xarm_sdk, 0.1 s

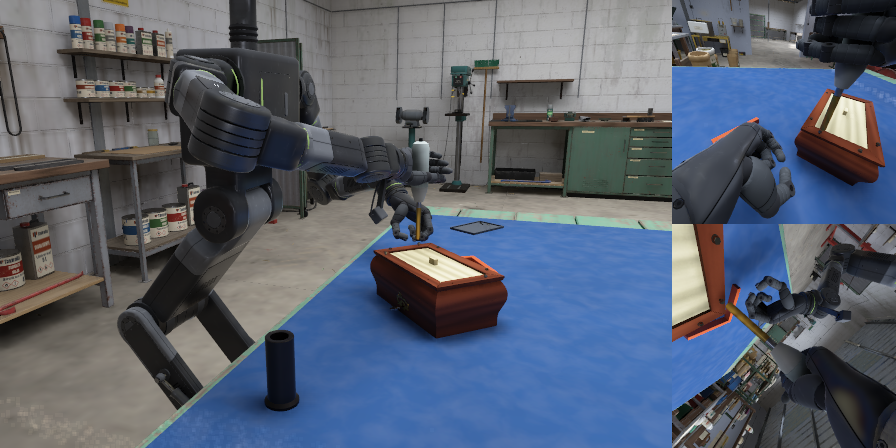R 469 -1 247, 85 51 -8, -52 83 -19, 0, tips 18 67 115, 21 78 126, 4 42 122, -12 59 120, -28 65 109. L 383 57 78, 0 -67 -75, -100 0 0, 1, tips 18 -35 106, 18 -59 108, 7 -43 74, -10 -41 66, -21 -39 60. Base. Camera 622 -1065 401, -34 91 -24, 94 35 -1
right.set_servo_cartesian([468.9, -1.2, 246.7, -113.1, 78.0, -81.7])
right.set_gripper_position(0)
right.move_thumb(18.2, 66.6, 115.3)
right.move_index(20.6, 78.3, 125.6)
right.move_middle(4.3, 42.3, 121.8)
right.move_ring(-12.5, 59.4, 120.1)
right.move_little(-28.0, 64.8, 108.8)
left.set_servo_cartesian([382.6, 56.7, 78.5, -179.9, -41.7, -90.1])
left.set_gripper_position(9)
left.move_thumb(17.6, -34.8, 106.2)
left.move_index(18.3, -58.8, 107.5)
left.move_middle(6.6, -43.0, 73.7)
left.move_ring(-9.5, -40.6, 66.0)
left.move_little(-21.5, -38.7, 59.8)
base.move(0.0, 0.0, 0.0)

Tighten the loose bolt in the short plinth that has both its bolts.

right.set_servo_cartesian([469.3, -1.4, 246.8, -114.7, 77.9, -83.2])
right.move_thumb(19.3, 85.7, 102.7)
right.move_index(20.1, 73.3, 125.7)
right.move_middle(5.4, 35.9, 118.5)
right.move_ring(-12.3, 59.8, 119.9)
right.move_little(-28.1, 64.7, 108.7)
left.set_servo_cartesian([382.5, 56.7, 78.5, -179.9, -41.7, -90.2])
left.set_gripper_position(10)
left.move_thumb(17.5, -35.5, 106.6)
left.move_index(18.2, -58.5, 107.7)
left.move_middle(6.5, -43.1, 73.0)
left.move_ring(-9.6, -40.4, 65.3)
left.move_little(-21.4, -38.7, 59.8)
base.move(0.0, -0.1, 0.0)
